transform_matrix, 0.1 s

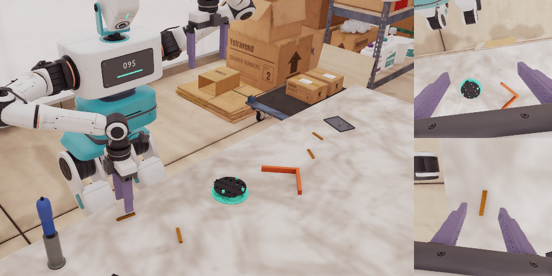R 418 -226 62, -1 0 -100, 99 -17 -1, 60. L 312 204 373, 1 0 -100, 0 100 0, 128. Base. Camera 1354 -753 911, -63 58 -51, 67 74 1
right matrix: 0.171 0.985 -0.006 0.418 0.985 -0.171 -0.003 -0.226 -0.004 -0.005 -1.000 0.062; gripper: 0.060
left matrix: -1.000 -0.003 0.007 0.312 -0.003 1.000 -0.004 0.204 -0.007 -0.004 -1.000 0.373; gripper: 0.128
base: 0.000 0.000 0.000

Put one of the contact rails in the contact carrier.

right matrix: 0.168 0.986 -0.005 0.418 0.986 -0.168 -0.003 -0.226 -0.004 -0.005 -1.000 0.059; gripper: 0.054
